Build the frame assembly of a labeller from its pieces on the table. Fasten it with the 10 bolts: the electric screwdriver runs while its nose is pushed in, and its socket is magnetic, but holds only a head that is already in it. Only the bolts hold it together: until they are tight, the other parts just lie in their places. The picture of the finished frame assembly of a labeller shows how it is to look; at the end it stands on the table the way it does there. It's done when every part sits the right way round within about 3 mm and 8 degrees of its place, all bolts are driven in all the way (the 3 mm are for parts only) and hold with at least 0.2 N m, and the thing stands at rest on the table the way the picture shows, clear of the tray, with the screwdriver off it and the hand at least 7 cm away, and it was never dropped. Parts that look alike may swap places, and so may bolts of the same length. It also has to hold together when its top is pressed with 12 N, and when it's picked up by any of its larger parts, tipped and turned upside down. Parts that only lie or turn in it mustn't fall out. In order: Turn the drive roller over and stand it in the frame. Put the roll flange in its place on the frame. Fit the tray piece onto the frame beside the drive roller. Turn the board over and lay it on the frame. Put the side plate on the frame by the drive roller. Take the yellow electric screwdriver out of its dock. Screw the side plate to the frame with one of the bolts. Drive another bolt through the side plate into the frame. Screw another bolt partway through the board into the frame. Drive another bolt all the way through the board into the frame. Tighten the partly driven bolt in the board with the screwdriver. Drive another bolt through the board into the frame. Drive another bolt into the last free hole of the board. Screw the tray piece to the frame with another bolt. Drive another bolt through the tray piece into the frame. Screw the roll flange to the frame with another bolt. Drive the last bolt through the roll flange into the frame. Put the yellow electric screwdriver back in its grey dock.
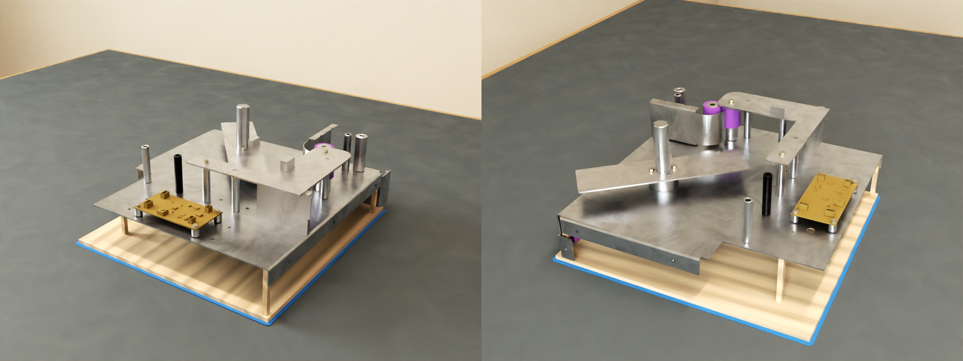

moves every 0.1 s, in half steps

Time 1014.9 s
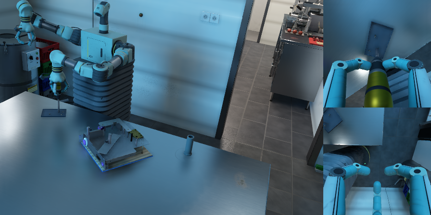C527 R294670762501600500435500576036t500474633i523513633m478513633e279641823 L362721692498600502414497551028t500522632i516488632m478491632e430670672

L507498505500432500500m522511484
L505498506500424500500
L505498506500420500500
L506498508500420500500
L506498508500420500500
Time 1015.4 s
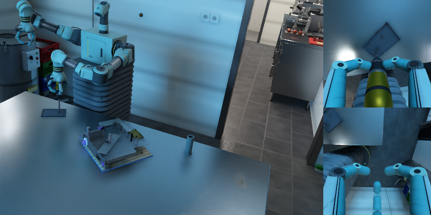C527 R294670762501600500435500576036t500474633i523513633m478513633e279641823 L363721693497600501400497497028t500522632i516488632m478491632e431674672

L505498509500420500500e496514505
L504498507500420500500e495502503
L501498506500424500500
L494498505500444500500
L485498506
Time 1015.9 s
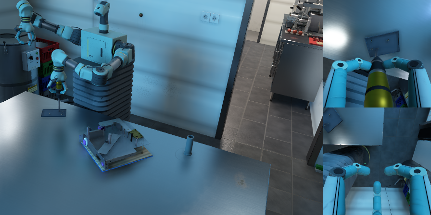C527 R294670762501600500435500576036t500474633i523513633m478513633e279641823 L363721695497600499414497448028t500522632i516488632m478491632e430676673

L471496506
L462496504
L454496506
L449496506
L450498508
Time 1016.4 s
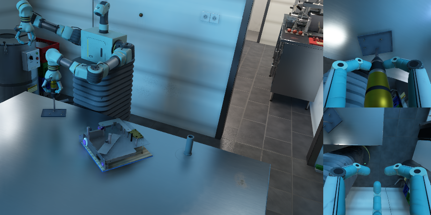C527 R294670762501600500435500576036t500474633i523513633m478513633e279641823 L353721696498600500416498446028t500522632i516488632m478492632e422675676

L450498508
L452498507
L452496507
L457498504
L466498504499502503500
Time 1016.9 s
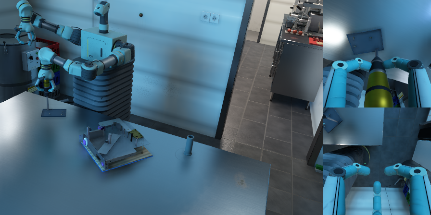C527 R294670762501600500435500576036t500474633i523513633m478513633e279640823 L344721697498600500415498447028t500522632i516487631m478492632e413673681

L480498504499520503500
L490498503499544503500
L498498501500564500500
L501498502500572500500
L503498501500574500500i479514480
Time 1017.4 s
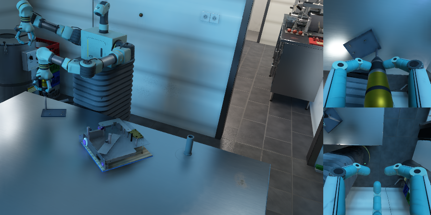C527 R294670762501600500435500576036t500474633i523513633m478513633e279640823 L341721697498600500402498480028t500522632i516487631m478492632e410670682

L503496501501574502500e500490500
L499498503501566502500
L496498505501556502500
L492498506500544500500
L489498506500536500500
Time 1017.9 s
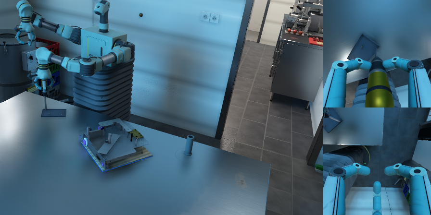C527 R294670762501600500435500576036t500474633i523513633m478513633e278640823 L339721698498600502403498523028t500522632i516488631m477492631e410668682

L489498506500522500500
L492498506t500485490
L496498505m523510484
Li479513482
L501494502
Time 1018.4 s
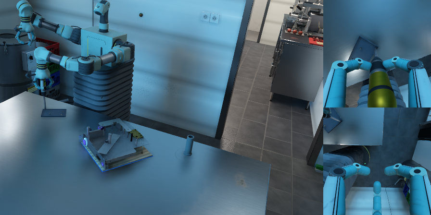C527 R294670762501600500435500576036t500474633i523513633m478513633e278640823 L338721698499600501404498529028t500522632i516488631m477492631e408666683

L503492501501502502500
L509486500501504502500
L518478495500508504500
L538474491501512515500
L561478484503516528500m523509484
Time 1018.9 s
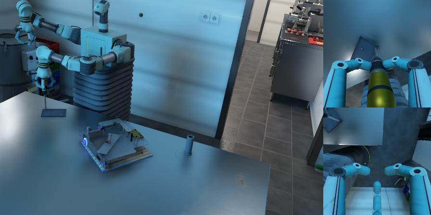C527 R294670762501600500435500576036t500474633i523513633m478513633e278640823 L341718698494600502406494534028t500522632i516488631m477492632e411665681

L584494483506514546500
L596508481509508561500i480514482e680608439
L603524485510504571500
L602536487510500576500
L596546490510500576500
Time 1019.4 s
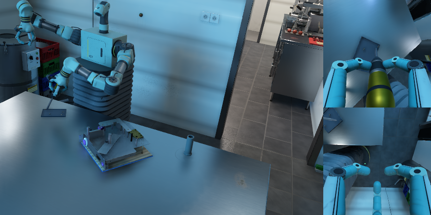C527 R294670761501600500435500576036t500474633i523513633m478513633e279641823 L359722694450586509421451537028t500522632i516488631m478492631e448687670

L591556493512500575500
L582564493511500573500
L573568493510500571500
L556556495507500560500
L540542495504498543500
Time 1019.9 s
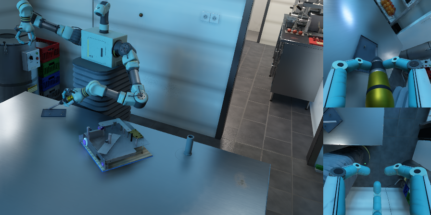C527 R295670762501600500435500576036t500474633i523513633m478513633e279641823 L372734693417554514452418533028t500522632i516488631m478492631e490715688

L520522496502498526500
hold
hold
hold
hold
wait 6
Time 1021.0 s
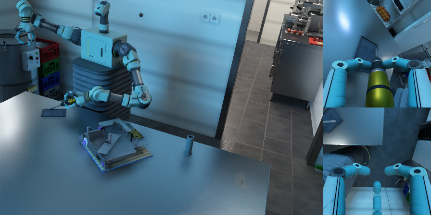C527 R294670761501600500435500576036t500474633i523513633m478513633e279641823 L374737692412544514461413531028t500522632i516488631m478492631e496718694

hold
hold
Lt500484489
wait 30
L501498502
L498500501
L496504502
L493508504499502503500
L493506504
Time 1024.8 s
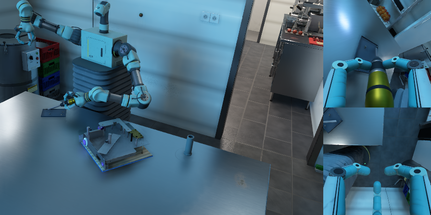C527 R294670761501600500435500576036t500474633i523513633m478513633e279641823 L374738692411544514462413531028t500522632i517488631m478492632e495718694

L491506505
L494502505
L492502506
L494500505
L494498505
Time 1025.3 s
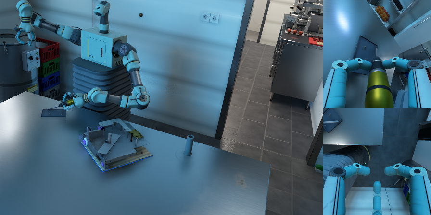C527 R294670761501600500435500576036t500474633i523513633m478513633e279641823 L372739693411543515463413532028t500522632i517488631m478492632e493720694

L496496505
L496496505
hold
hold
hold
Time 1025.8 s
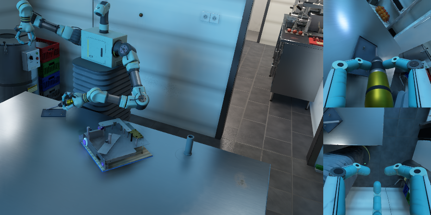C527 R294670761501600500435500576036t500474633i523513633m478513633e279641823 L370739694411543515463413532028t500522632i517488631m478491632e492721694

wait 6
L501496502
L499496503
L496496502
hold
L496498502i479514482
L496498502
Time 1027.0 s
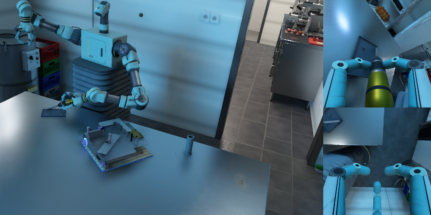C527 R294670761501600500435500576036t500474633i523513633m478513633e279641823 L370739694411543514463413532028t500522632i517488631m478491632e491721694

L496496500
hold
L497496499
L498496501
L498496501
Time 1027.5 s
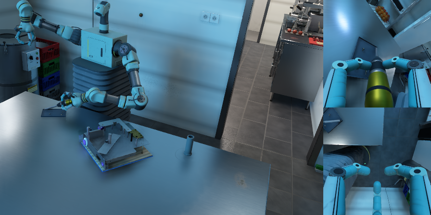C527 R294670761501600500435500576036t500474633i523513633m478513633e279641823 L368739693411543515463413532028t500522632i516488631m478491632e490721694

L498496501
L496496500
L494496501
L502496504
L504498503
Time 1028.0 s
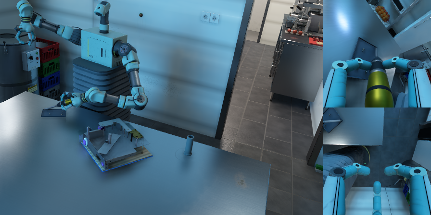C527 R295670761500600500435500576036t500474633i523513633m478513633e279641823 L368739693411544515462413532028t500522632i516488631m478491632e490721694

hold
hold
hold
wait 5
L499496503
L497496504498502501500
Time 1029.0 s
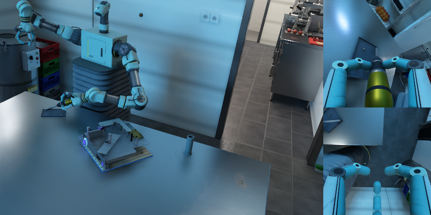C527 R294670761501600500435500576036t500474633i523513633m478513633e279641823 L368739693411543515463413532028t500522632i516488631m478491632e490721694

L497496504486508503500
L497496504472516503500i480514483m523510483
L499498503462522504500
L499498503458524506500
L499498503458524506500
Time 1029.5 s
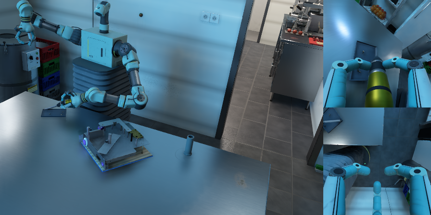C527 R295670761501600500435500576036t500474633i523513633m478513633e279641823 L368739693412544515470421554028t500522632i517488631m478491632e490719692

L497496504456524507500
L497498504458524506500
L498498505458524506500
L497498504457524504500
L498498505455526505500
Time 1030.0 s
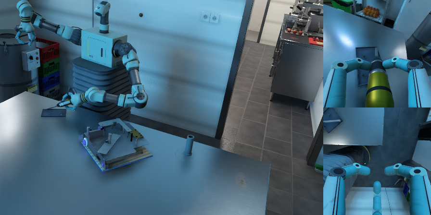C527 R295670761500600500435500576036t500474633i523513633m478513633e279641823 L368739693412545516484441579028t500522632i516488631m478491632e490715689

L498498505455526505500
L498498505458524506500
L498498505458524506500
L498498505457524504500
L498498505455526505500
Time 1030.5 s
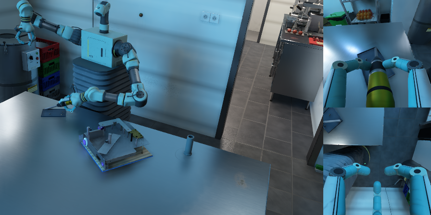C527 R295670761500600500435500576036t500474633i523513633m478513633e279641823 L368739694413546516501468595028t500522632i516488631m478492632e490711686

L498498505455526505500
L498498505457526504500
L498498505457524504500
L498498505458524506500i480514484
L498500505458524506500
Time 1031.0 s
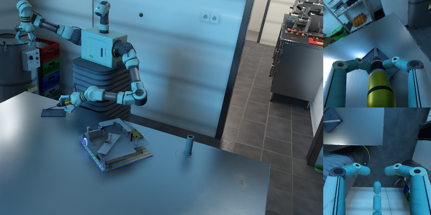C527 R295670761500600500435500576036t500474633i523513633m478513633e279641823 L368739694414548516518499598028t500522632i516488631m477492632e489707683

L498498505457524504500
L498498505460524505500t500484488
L500498504472518503500
L504500503485510501500
L508498503
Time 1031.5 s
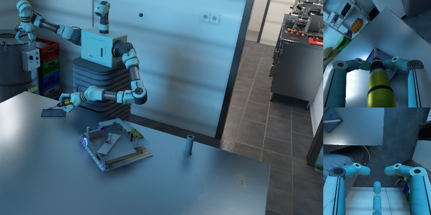C527 R294670761501600500435500576036t500474633i523513633m478513633e279641823 L369739694414549516529520593028t500522632i516488631m477492632e489704681

L513496502
L514494502
L516492501
L513488500504500498500
L512484498510496497500i481514484
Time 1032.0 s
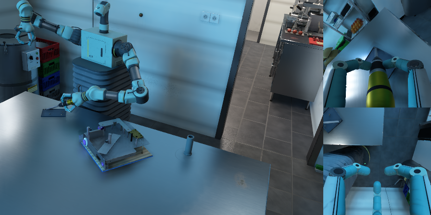C527 R294670762501600500435500576036t500474633i523513633m478513633e279641823 L371739694414549517530520593028t500522632i516488631m478492632e491703681

L510484497525486496500
L510486497542476494500
L512490496556470491500
L513490495563466492500
L513492495565464491500i480514483
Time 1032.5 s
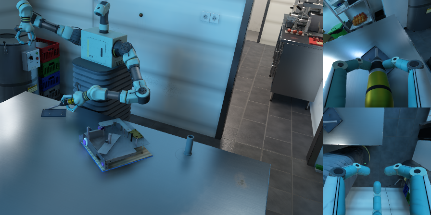C527 R294670761501600500435500576036t500474633i523513633m478513633e279641823 L373737693414548517512486598028t500522632i517488632m478491632e494704683

L512492498563464492500
L511492499554470492500
L507494501542478494500
L504496500524486499500
L503496501511494499500
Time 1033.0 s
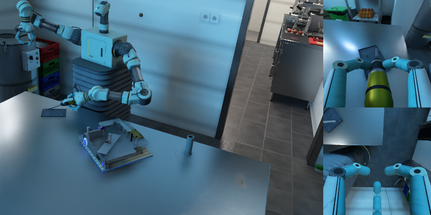C527 R294670761501600500435500576036t500474633i523513633m478513633e279641823 L374736692413546517493454589028t500522632i517488632m478491632e496707686

hold
L503496501500500500500
hold
hold
L501496502
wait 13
Li480513483
hold
hold
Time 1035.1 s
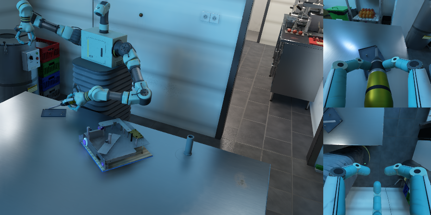C527 R294670761501600500435500576036t500474633i523513633m478513633e279641823 L374736692413546517493454588028t500522632i517488632m478491632e496707686

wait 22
L503496501506496499500
L503496501514492497500
L503498501529484496500
L501498502544476493500
L503498501554470492500i479513483
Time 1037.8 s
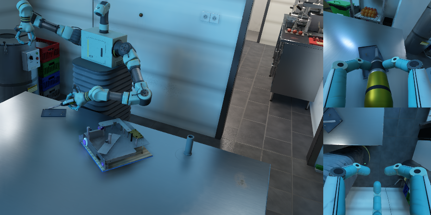C527 R294670761501600500435500576036t500474633i523513633m478513633e279641823 L374736692412545517485442580028t500522632i517488632m478491632e496709687

L503498501561466491500t500485489
L503496501562466490500
L501498502562466490500
L499498503552470491500
L497502504537478494500
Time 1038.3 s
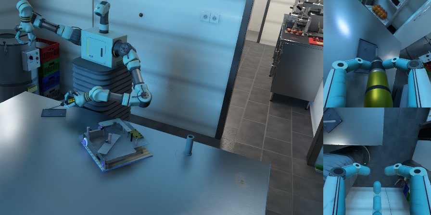C527 R294670761501600500435500576036t500474633i523513633m478513633e279641823 L374737692412545515465416542028t500521632i517487632m478491632e496714691

L495504503523486497500
L491506505
L491506505
L491506505500500500500
L493504504
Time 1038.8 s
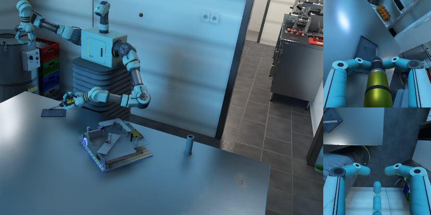C527 R294670761501600500435500576036t500474633i523513633m478513633e279641823 L373738692412544515461413531028t500521632i517487632m478491632e494717693

L494502505
L492500506
L493498508
L493498508
hold
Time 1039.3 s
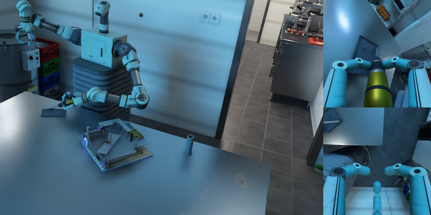C527 R294670761501600500435500576036t500474633i523513633m478513633e279641823 L370739693412545514461413532028t500521632i517487632m478491632e492719693

L498496505
hold
hold
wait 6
L501498502
L498498501
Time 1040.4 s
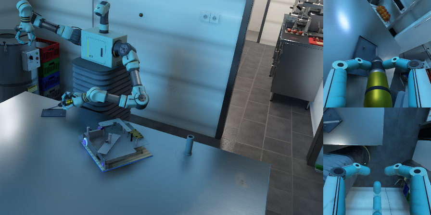C527 R294670761501600500435500576036t500474633i523513633m478513633e279641823 L370739694412544514461413532028t500521632i517487632m478491632e492719693

hold
L496496500m523511482
hold
L496496502
L496496502t500485490i479513482
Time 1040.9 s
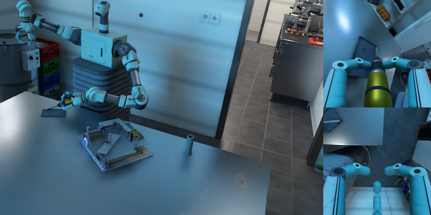C527 R294670761501600500435500576036t500474633i523513633m478513633e279641823 L369739693412544514461413532028t500521632i517487632m478491632e491719693

L496496500
L496496500
hold
L503496501
L504496503
hold
